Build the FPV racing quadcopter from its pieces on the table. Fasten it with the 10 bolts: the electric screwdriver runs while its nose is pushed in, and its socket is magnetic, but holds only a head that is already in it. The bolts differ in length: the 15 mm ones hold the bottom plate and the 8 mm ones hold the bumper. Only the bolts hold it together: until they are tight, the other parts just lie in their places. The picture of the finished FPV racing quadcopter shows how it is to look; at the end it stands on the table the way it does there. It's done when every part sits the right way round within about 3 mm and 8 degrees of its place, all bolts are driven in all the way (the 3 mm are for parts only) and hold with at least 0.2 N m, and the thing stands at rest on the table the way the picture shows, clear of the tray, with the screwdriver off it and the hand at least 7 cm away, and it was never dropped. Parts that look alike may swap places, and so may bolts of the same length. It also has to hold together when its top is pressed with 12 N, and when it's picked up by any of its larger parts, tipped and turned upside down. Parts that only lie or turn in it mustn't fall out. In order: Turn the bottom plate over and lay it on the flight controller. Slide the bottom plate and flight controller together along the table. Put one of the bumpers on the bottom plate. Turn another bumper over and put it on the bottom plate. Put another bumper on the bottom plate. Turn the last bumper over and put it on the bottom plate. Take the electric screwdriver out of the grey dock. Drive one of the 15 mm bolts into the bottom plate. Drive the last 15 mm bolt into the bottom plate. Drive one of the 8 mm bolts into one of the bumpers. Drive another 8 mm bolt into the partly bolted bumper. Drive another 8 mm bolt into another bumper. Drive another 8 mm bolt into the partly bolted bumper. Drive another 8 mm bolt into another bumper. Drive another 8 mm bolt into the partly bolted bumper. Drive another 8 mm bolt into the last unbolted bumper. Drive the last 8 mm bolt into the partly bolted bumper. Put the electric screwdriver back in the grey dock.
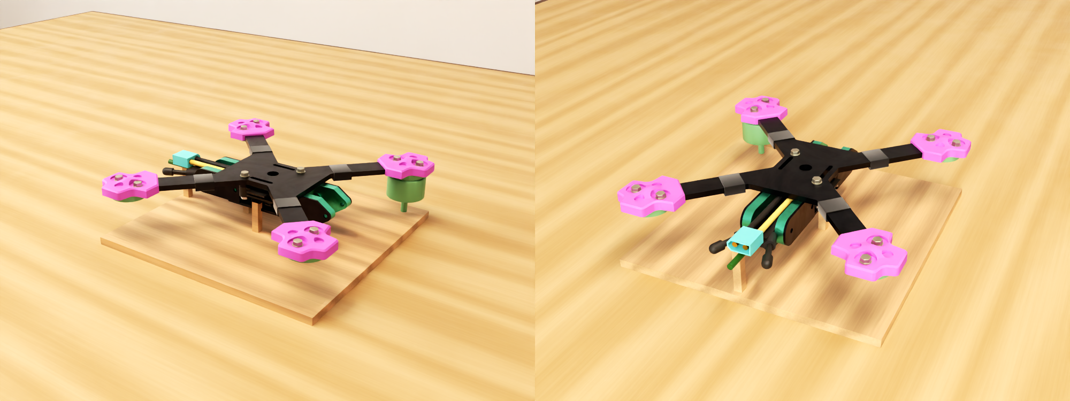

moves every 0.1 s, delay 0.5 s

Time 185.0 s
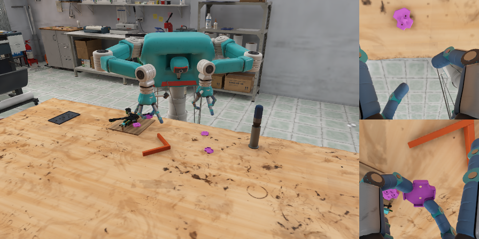C526 R469631519500600500441500419024t500480611i585500617m500518611r415500617e411574559 L535632552499600500408499461047t500530611i596500608m500470611r405500610e598579593

R474498503500506500500 L482499491500506500500 B499535524
R464498504500508500500r499500499 L474498489500507499500
R465498505500507500500 L475498489500507499500
R474498505501506500500 L482499492500506500500
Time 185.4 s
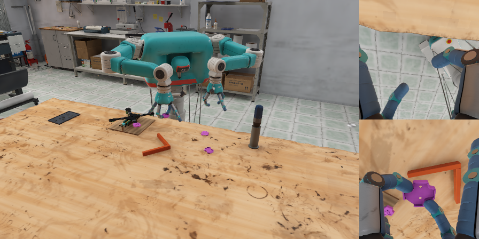C526 R485631521500600500452500412024t500480611i585500617m500518611r415500617e421573550 L547632562499600500413499450047t500530611i596500608m500470611r405500610e603579611

R484499503501504500500 L489498495500504500500
R492499502i501500500 L494499498
R496499501t500503499 L497499500
R499498502
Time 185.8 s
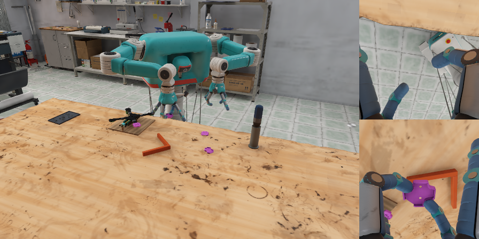C526 R484631521500600500451500413024t500480611i585500617m500518611r415500618e417573547 L546632562499600501413500451047t500530611i596500608m500470611r405500610e598579612

R501498501 L501498501
hold
R502499500 L501499501
R499498501t500504498r497500498 L499499501 B500500500
